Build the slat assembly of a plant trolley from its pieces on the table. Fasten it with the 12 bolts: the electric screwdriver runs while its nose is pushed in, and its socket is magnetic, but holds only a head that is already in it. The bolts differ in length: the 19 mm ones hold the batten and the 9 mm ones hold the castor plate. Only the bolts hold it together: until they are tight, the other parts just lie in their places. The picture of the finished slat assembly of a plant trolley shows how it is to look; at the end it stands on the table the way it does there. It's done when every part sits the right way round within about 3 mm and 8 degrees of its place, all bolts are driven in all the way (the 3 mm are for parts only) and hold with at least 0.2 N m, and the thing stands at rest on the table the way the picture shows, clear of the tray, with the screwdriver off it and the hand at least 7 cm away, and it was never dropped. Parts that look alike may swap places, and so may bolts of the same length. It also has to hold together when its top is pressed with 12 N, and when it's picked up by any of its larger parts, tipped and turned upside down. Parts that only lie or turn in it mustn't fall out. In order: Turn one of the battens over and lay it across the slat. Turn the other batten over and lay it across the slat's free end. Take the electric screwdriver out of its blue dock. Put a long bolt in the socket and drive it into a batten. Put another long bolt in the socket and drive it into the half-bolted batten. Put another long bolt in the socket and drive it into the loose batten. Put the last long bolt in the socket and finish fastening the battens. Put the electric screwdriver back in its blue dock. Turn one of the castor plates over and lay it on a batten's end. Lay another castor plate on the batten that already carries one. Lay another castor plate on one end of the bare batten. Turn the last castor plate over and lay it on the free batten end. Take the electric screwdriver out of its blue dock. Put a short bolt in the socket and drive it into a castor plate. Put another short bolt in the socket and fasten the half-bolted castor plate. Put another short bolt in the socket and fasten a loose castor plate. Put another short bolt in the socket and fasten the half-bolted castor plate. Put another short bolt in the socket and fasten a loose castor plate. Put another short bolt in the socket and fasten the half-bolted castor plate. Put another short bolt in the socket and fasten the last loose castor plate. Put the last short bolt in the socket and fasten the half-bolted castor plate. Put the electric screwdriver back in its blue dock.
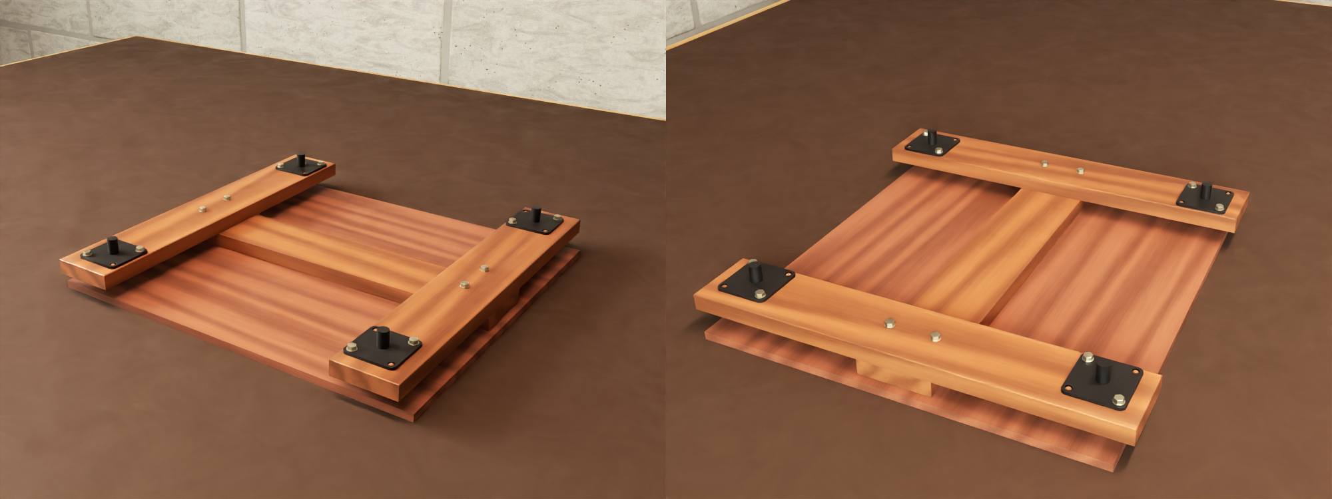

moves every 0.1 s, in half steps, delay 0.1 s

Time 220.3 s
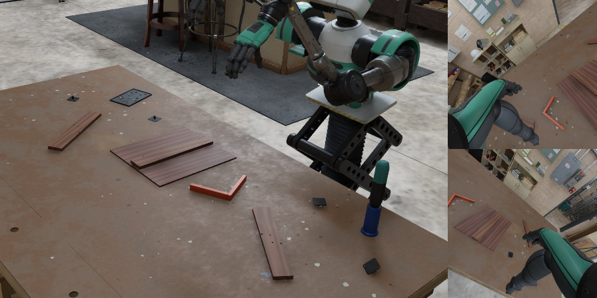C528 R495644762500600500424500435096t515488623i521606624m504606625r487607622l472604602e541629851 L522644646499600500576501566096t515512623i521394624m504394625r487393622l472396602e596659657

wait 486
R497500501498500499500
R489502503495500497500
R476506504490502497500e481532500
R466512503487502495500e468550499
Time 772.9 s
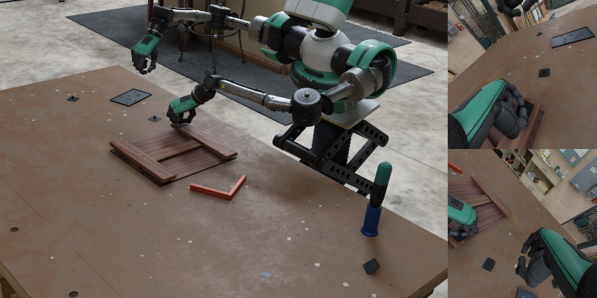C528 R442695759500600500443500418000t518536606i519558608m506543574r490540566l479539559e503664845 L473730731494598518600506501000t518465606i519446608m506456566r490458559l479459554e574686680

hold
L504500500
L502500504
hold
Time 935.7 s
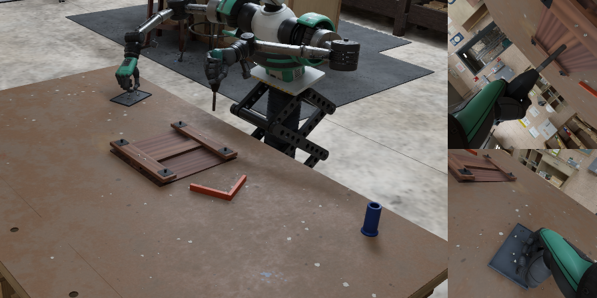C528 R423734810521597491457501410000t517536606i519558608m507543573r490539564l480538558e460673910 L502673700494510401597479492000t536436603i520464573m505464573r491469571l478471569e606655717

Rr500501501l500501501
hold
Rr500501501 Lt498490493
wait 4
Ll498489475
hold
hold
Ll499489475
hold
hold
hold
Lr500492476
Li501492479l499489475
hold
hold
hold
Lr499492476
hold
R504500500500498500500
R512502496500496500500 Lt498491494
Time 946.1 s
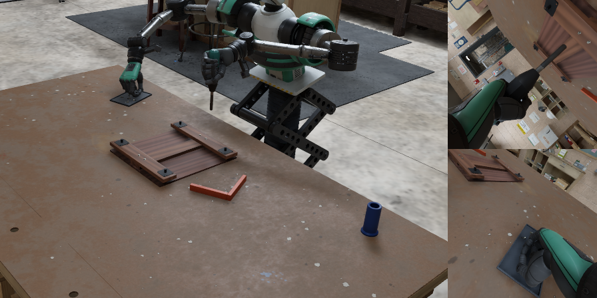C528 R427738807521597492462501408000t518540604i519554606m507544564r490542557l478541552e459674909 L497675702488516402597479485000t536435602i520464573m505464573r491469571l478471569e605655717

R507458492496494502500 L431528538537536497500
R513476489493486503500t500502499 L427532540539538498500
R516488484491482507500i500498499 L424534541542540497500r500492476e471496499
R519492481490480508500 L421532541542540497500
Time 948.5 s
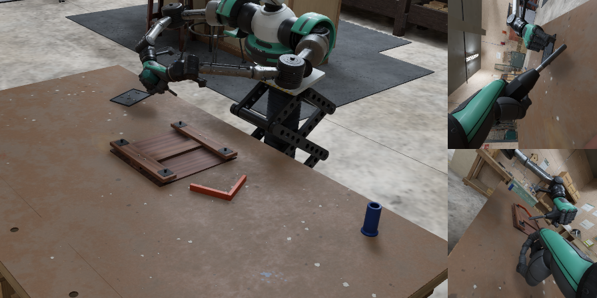C528 R452725783510593464540463416000t518540606i520553607m507544564r490542557l478541552e456680900 L442702730435575487545524414000t536435603i520464573m506465573r491470570l479471569e564673723

R522496478490480508500i500497498
R521496480489482507500
R520494482489482507500
R520494482489480507500 Lr499491476
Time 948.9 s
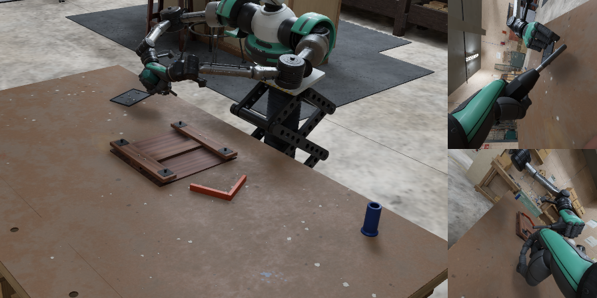C528 R455725778510591460552461424000t518540606i519553607m507544564r490542557l478541552e455683895 L442702730435575487545524414000t536436603i520464573m506465573r491470570l479471569e564673723

R519492481490480508500 Lm499492477
R520492482491480507500
R520490482491482507500 Lt498490493
R521492480489482507500
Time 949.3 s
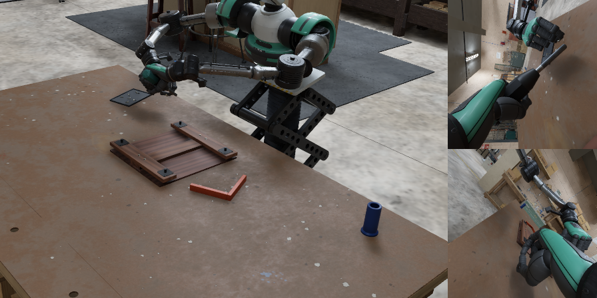C528 R460723774512588454566458437000t518540606i519553607m507544564r490542557l478541552e454685891 L442702730435575487545524414000t536435603i520464573m505465573r491470570l479471569e564673723

R522494478489480507500
R521496480490480508500e496506472
R521496480490480508500
R522496478491482507500
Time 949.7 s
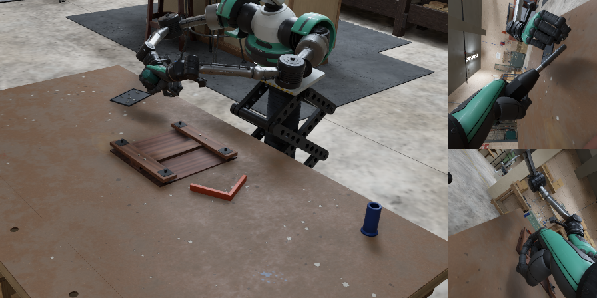C528 R464722769514585450576458451000t518540606i519553607m507544564r490542557l478541552e453688885 L442702730435575487545524414000t536435602i520464573m505465573r491470570l479472569e564673723

R524496479491482507500 Lt497491494l498488475
R520494482489480507500
R520494482489480507500
R520492482490482508500 Li502492479
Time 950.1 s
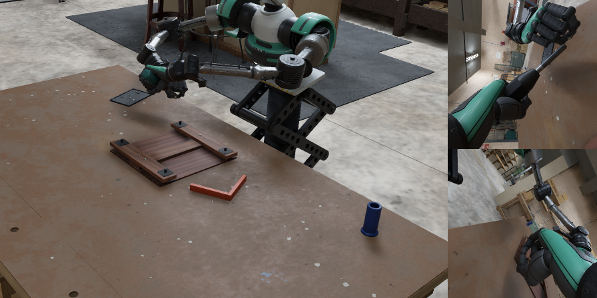C528 R469721765517582445584459465000t518540606i519553607m507544564r490542557l478541552e453690879 L442702730435575487545524414000t536435602i520464573m505465573r491470570l479472569e564673723

R516488481491484507500
R507484481493488503500
R499482478496494502500 Ll499488475
R492478479499498502500t501503499e495486474
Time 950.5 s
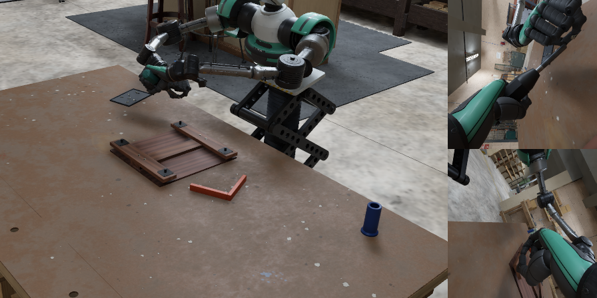C528 R471719760520580443589461476000t518540606i519553607m507544564r490542557l478541552e453691873 L442702730435575487545524414000t536435602i520464573m505465573r491470570l479472569e564673723

R493482484 Li501492479
R495488492
hold
L502496501t498491495m500492477r499491476
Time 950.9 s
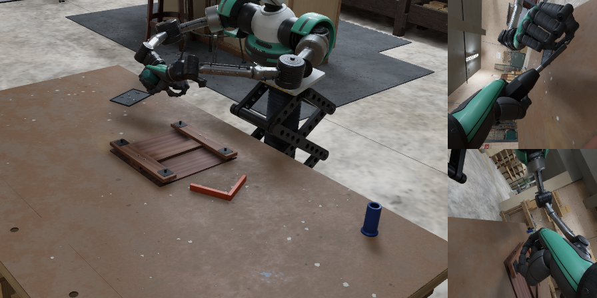C528 R470716757520580443589461477000t518540606i519553607m507544564r490542557l478541552e453689869 L442702730435575487545524414000t536435602i520464573m505465573r491470570l479472569e564673723

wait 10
Lt497490493
hold
hold
hold
hold
hold
hold
Lt498491494
hold
hold
hold
hold
hold
Lt497491495
hold
hold
R502500501501502503500
R503504502505508508500 Li500492479
R503506502508512514500
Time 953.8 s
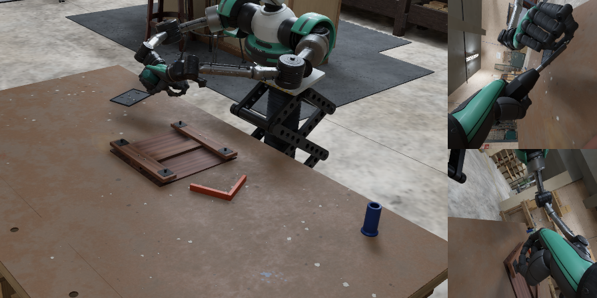C528 R470716757519580443589462476000t518540606i519553607m507544564r490542557l478541552e453689869 L442702730435575487545524414000t536435603i520464573m506465573r491470570l479472569e564673723

R503504502510514515500
R502500501511514516500
R503498499511514516500
R503498499510514515500
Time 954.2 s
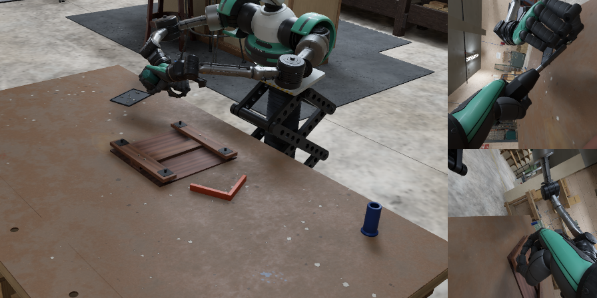C528 R470717758507584447590471467000t518540606i519553607m507544564r490542557l478541552e451685871 L442702730435575487545524414000t536435603i519464573m506465573r491470570l479472569e564673723

R503498499510514515500 Li501492479
R500496500510514515500 Lm499492478
R503498499510514515500
R503498499509512512500
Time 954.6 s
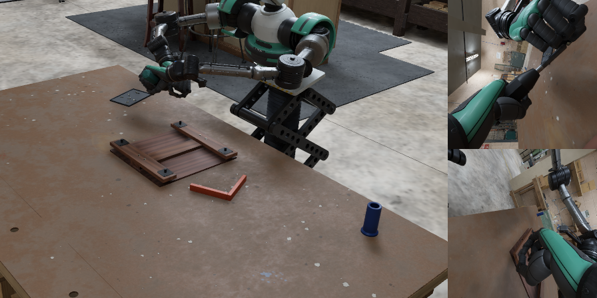C528 R469717757491588454588486455000t518540606i519553607m507544564r490542557l478541552e450680871 L442702730435575487545524414000t536435603i520464573m505465573r491470570l479472569e564673723

R502498501505508508500
hold
hold
hold
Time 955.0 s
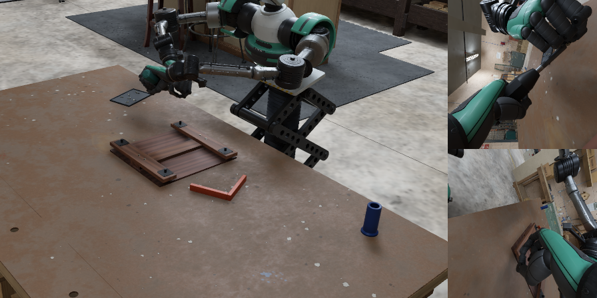C528 R469717758483589459586493449000t518540606i519553607m507544564r490542557l478541552e450677871 L442702730435575487545524414000t536435603i520464573m505465573r491470570l479472569e564673723

hold
Lt498490493
hold
hold
hold
Lt498491494
hold
hold
Ll499488475
Li502492479
hold
hold
Lm500492477
hold
Li501492479
Lt497491495
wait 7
R500498500500498500500
R500496500498498499500e498496499
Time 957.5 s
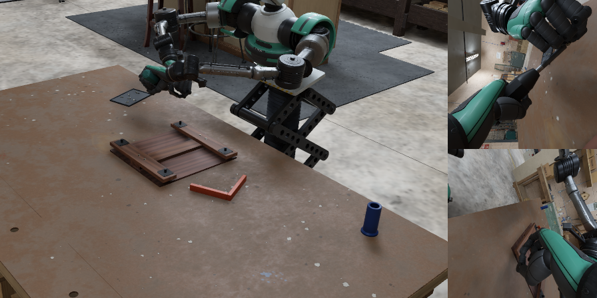C528 R469717758483589459586493449000t518540606i519553607m507544564r490542557l478541552e450678871 L442702730435575487545524414000t536435603i520464573m506465573r491470570l479472569e564673723

R499494497498498496500
R499494497498498496500
hold
R502498501500498500500
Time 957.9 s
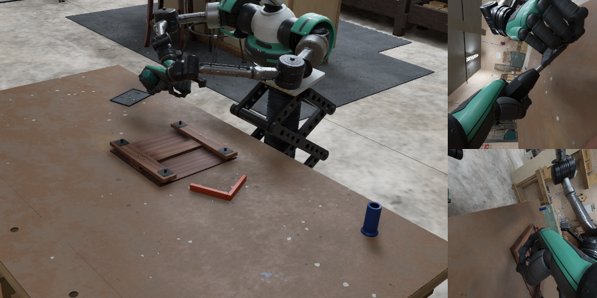C528 R469716757486589457586490450000t518540606i519553607m507544564r490542557l478541552e450677870 L442702730435575487545524414000t536435603i520464573m506465573r491470570l479472569e564673723

hold
Lt497490494
R500498500 Li500492479
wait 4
Lt498490493
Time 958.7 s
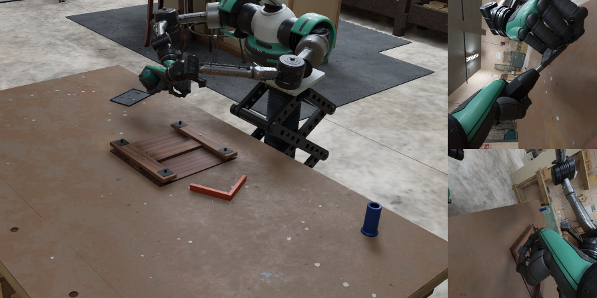C528 R469716757486589457587490451000t518540606i519553607m507544564r490542557l478541552e450677870 L442702730435575487545524414000t536435603i519464573m506465573r491470570l479472569e564673723

Li501492479
R501498503
hold
Lm499492478
hold
hold
Ll498488476
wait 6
R501498498 Lt497491494l499488475
R499496497
R499496497498496496500
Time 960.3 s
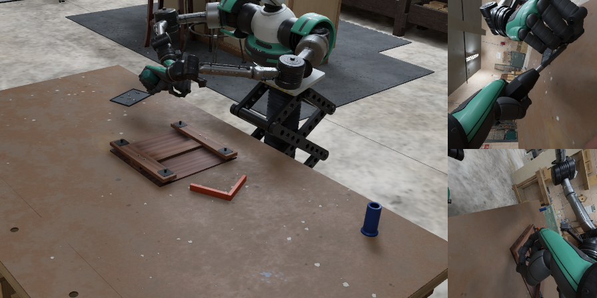C528 R469716757486589457587490451000t518540606i519553607m507544564r490542557l478541552e450677870 L442702730435575487545524414000t536435602i520464573m505465573r491470570l479472569e564673723

R498496499496496495500
R500500500501502503500
R502500501505508510500
R502498501504504505500
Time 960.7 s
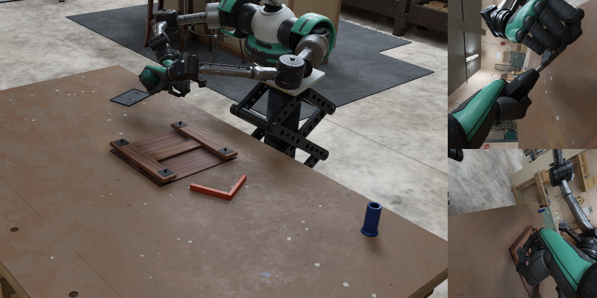C528 R469716756488589456587488452000t518540606i519553607m507544564r490542557l478541552e450678870 L442702730435575487545524414000t536435602i520464573m505465573r491470570l479472569e564673723

R502498501499498497500
Li502492479
R499500502
R500500504
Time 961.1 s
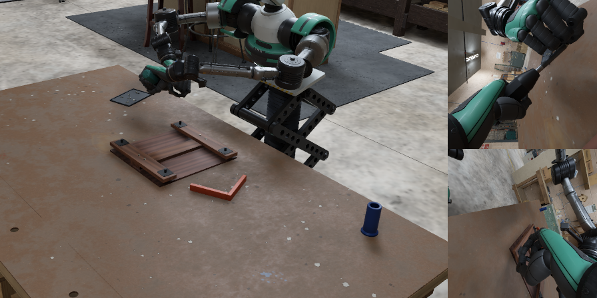C528 R469716757486589458587491451000t518540606i519553607m507544564r490542557l478541552e450678869 L442702730435575487545524414000t536435602i520464573m505465573r491470570l479472569e564673723

hold
R504502505
R504502505 Li501492479
R504502505 Lm500492477
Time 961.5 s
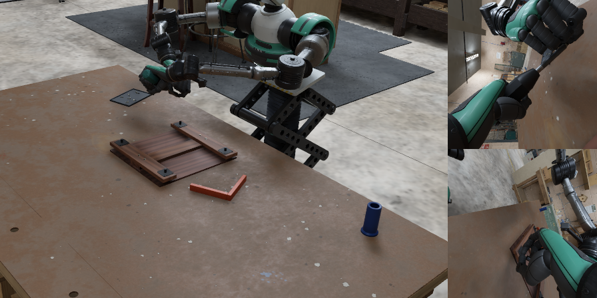C528 R469716757486589457587491451000t518540606i519553607m507544564r490542557l478541552e450678870 L442702730435575487545524414000t536435602i520464573m505465573r491470570l479472569e564673723

R505502503
hold
hold
R501498503498500499500t500502499
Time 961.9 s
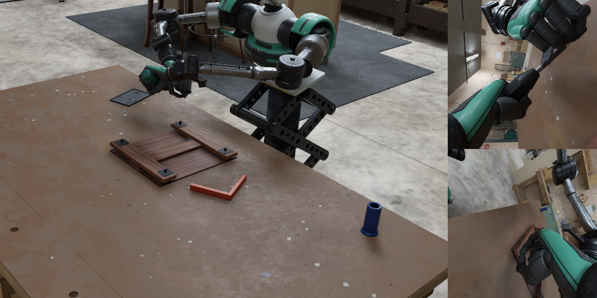C528 R469717758486589458587491451000t518540606i519553607m507544564r490542557l478541552e450678871 L442702730435575487545524414000t536435602i520464573m506465573r491470570l479472569e564673723

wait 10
Lt498491495
hold
hold
hold
hold
hold
hold
hold
hold
Lt497490493
hold
hold
hold
hold
hold
hold
hold
Lm499492478
hold
hold
R500498500
R498496499
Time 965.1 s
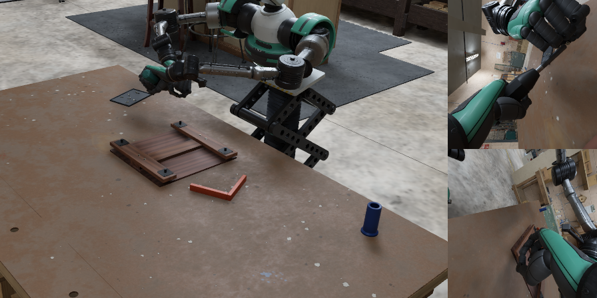C528 R469717758486589457587490451000t518540606i519553607m507544564r490542557l478541552e450678871 L442702730435575487545524414000t536435602i520464573m505465573r491470570l479472569e564673723

R497496498
R499494497 Lt497491495
Lr498491476
hold
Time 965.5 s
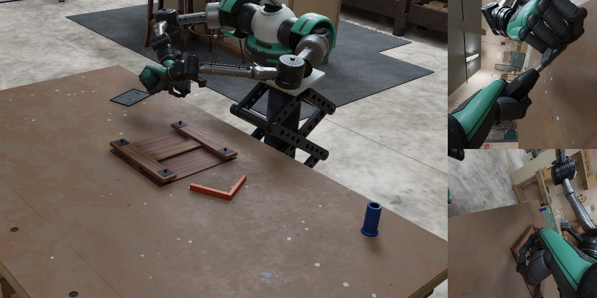C528 R469717757486589457587490451000t518540606i519553607m507544564r490542557l478541552e450678871 L442702730435575487545524414000t536435602i520464573m505465573r491470570l479472569e564673723

hold
hold
Lr499491476
Li501492479
Lt498491494
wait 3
R500498500
Lt497491494
R501498498
Rt499502499
R500500500
Lm500492477
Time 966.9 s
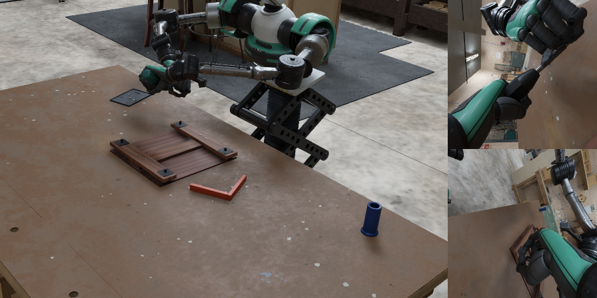C528 R469716757486589457587490451000t518540606i519553607m507544564r490542557l478541552e450678870 L442702730435575487545524414000t536435602i520464573m505465573r491470570l479472569e564673723

hold
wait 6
R501498503
Lr499491476
hold
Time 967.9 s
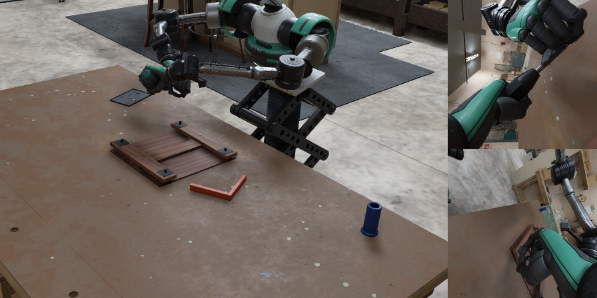C528 R469716757486589457587490451000t518540606i519553607m507544564r490542557l478541552e450678870 L442702730435575487545524414000t536435602i520464573m506465573r491470570l479472569e564673723

R502498501
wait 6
R501498498
R502494497
R502494497498498499500
R501496498496494495500t501503499
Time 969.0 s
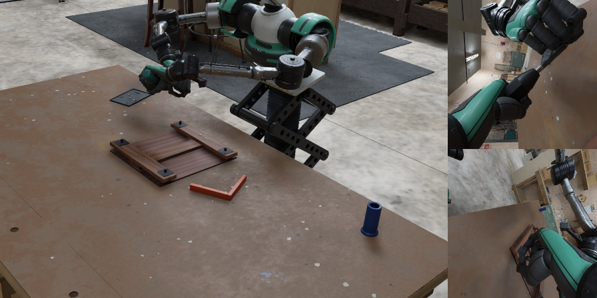C528 R469716757486589457587490451000t518540606i519553607m507544564r490542557l478541552e450678870 L442702730435575487545524414000t536435602i520464573m506465573r491470570l479472569e564673723

R500498500495490490500 Lt498491495
R498498499491488488500e503512499
hold
R500498500502504504500
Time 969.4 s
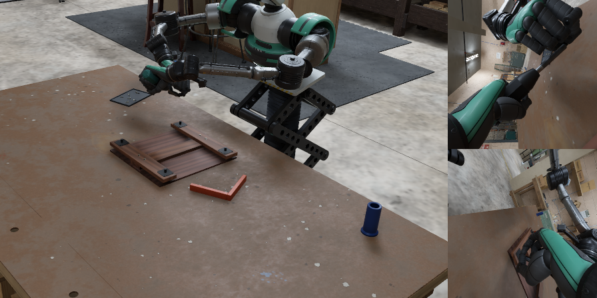C528 R469716756494588453589483457000t518540606i519553607m507544564r490542557l478541552e450680870 L442702730435575487545524414000t536435603i520464573m506465573r491470570l479472569e564673723

R502498501509512512500
R503496499511516516500 Ll499488475
R503498499510516518500
R503498499510516518500 Lt498490493
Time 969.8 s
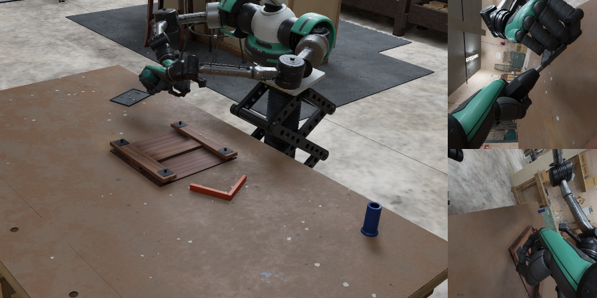C528 R469716756488589456587488453000t518540606i519553607m507544564r490542557l478541552e450677869 L442702730435575487545524414000t537435603i520464573m506465573r491470570l479472569e564673723

R502498501507510511500
R502498501502500501500
R501500503495492492500
R501500503491488488500t499502499 Lt497491494
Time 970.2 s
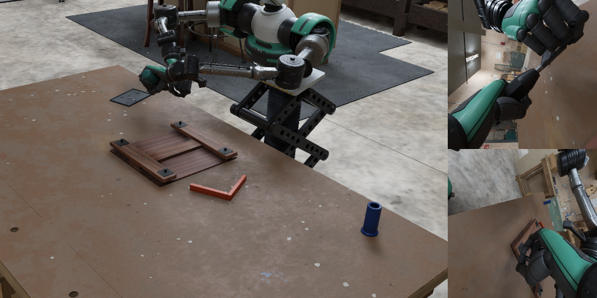C528 R468715756476590463583499445000t519540606i519553607m507544564r490542557l478541552e449673868 L442702730435575487545524414000t537435602i520464573m506465573r491470570l479472569e564673723

R500500500493490489500
R500500500
R502500501
R502502504
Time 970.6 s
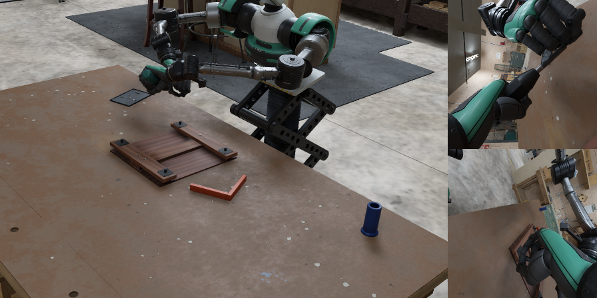C528 R469716756485589458587491451000t518540606i519553607m507544564r490542557l478541552e450677869 L442702730435575487545524414000t537435602i520464573m506465573r491470570l479472569e564673723

R503504507 Lm499492478
R503504507
R504504505
R505502503t500503499
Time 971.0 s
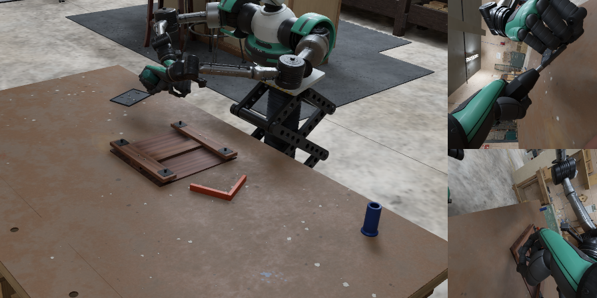C528 R469716757485589458587491451000t517541606i519553608m507544564r490542557l478541552e450677870 L442702730435575487545524414000t537435602i520464573m505465573r491470570l479472569e564673723

R503504502
R502498501
hold
Lt497491495
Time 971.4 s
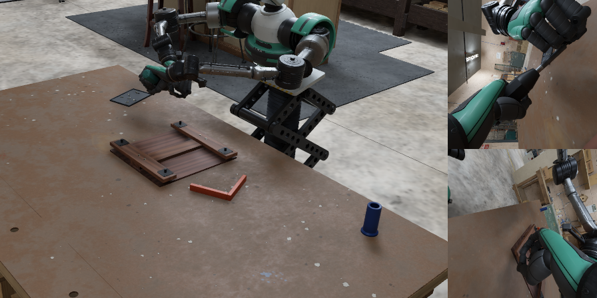C528 R469717757485589458587491451000t517542605i519552607m507544564r490542557l478541552e450677870 L442702730435575487545524414000t537435602i520464573m505465573r491470570l479472569e564673723

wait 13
Lt497491494
hold
hold
Lm500492478
hold
hold
hold
Ll498488476
Lt498491494
hold
hold
hold
hold
hold
Ll499488475
hold
hold
hold
hold
hold
Lt497491495
hold
hold
hold
hold
hold
hold
hold
hold
hold
hold
Lt497491494
hold
hold
Lm499492478
hold
hold
hold
hold
hold
hold
hold
hold
hold
hold
hold
Lt498491494
hold
hold
hold
hold
hold
R501502505i500498500 L499492497
R507512516t500499499i500501500m500500502r500499502l501499502 L497482486498498499500
R502520527504502498500t500496501i499504501m500499507r500499504l500499503 L500474481493492500500
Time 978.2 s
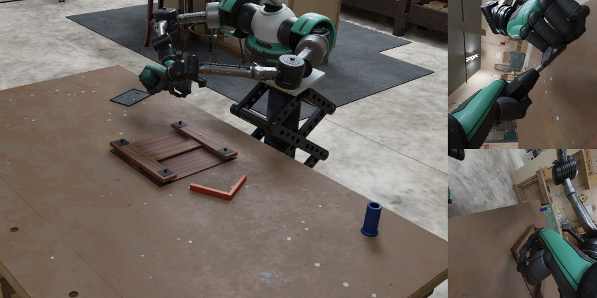C528 R469717757485589457587491451000t517542606i519552607m507544564r490542557l478541552e450677871 L442702730435575487545524414000t537435602i520464573m505465573r491470570l479472569e564673723

R477518535510510492500t500495501i499506501m500499505r500498508l500498506 L513474487480482502500m500492478
R449512539514516488500r500499506l500499505 L529478494470474503500
R428508543521520485500m499500502r500500504l501499504 L540478499465470504500t497491495
R420508548522520483500e499490518 L546480502465470504500
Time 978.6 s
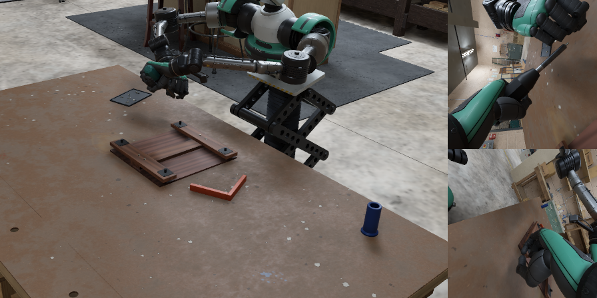C528 R466721763487592462584490446000t517538606i519557608m507543570r490540563l478539557e450678876 L443698726436572474552516416000t537435602i520464573m505465573r491470570l479472569e569666720

R424508550522520483500m500500502r500500501 L543482502467472504500
R429508548521518485500m500500502 L539482500470474503500
R426510549522520483500m500500502 L539480498469470505500
R421514550525522482500m500500502 L540480499465468504500
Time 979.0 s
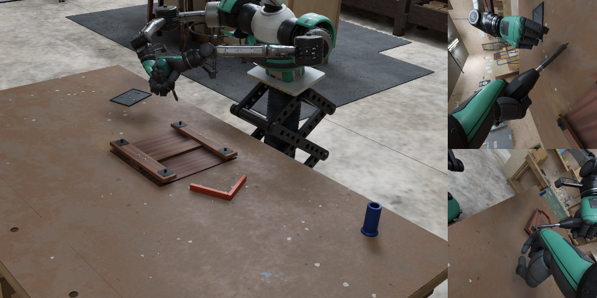C528 R449723775495598480573490432000t517537607i518558608m506543572r490540566l479539560e450677880 L453693725442558442569497428000t536435603i520464573m506466572r491470570l479472569e578652719

R417512553525522482500m500501502e500490493 L540478496462466505500
R415510552525522482500 L539476493461464507500
R414510553525522482500 L539478493461464507500t497491494
R413514555525522482500 L539484493462464505500
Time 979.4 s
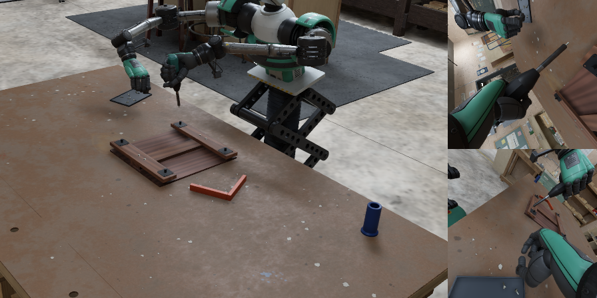C528 R432726786507600497560493420000t517537607i518558608m506543574r490540566l479539560e450676878 L461689723456536418584484448000t536435603i520464573m506466572r491470570l479472568e579653719

R426516546520520486500 L535490493467468504500
R443522533518514490500 L528500496475474503500
R468528518510508495500 L520514498485484502500
R491532504 L510526499e485510502
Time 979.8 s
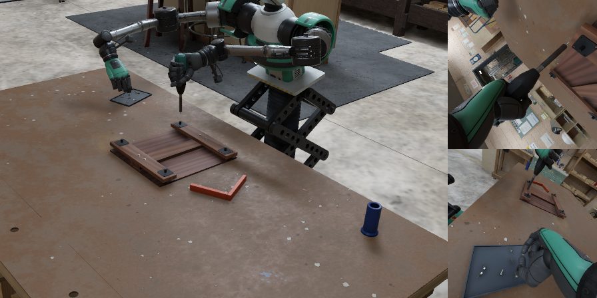C528 R417730797519598510548500412000t517537607i518558608m506544574r490540566l479539560e450677871 L469686722474513404593478472000t536435602i520464573m506466572r491470570l479473568e575653720

R501526498e500504496 L504524500
R503512499502500501500 L502508501501498498500
Ll499487476
hold
